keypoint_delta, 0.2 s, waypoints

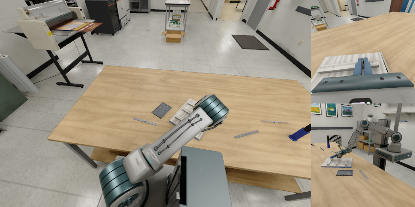R 385 737 631, 58 43 69, 77 0 -64, 6. Base. Head -80 47. Camera 787, 0 73 68, 100 0 0

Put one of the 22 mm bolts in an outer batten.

R500500499489500510512500491 B500500500
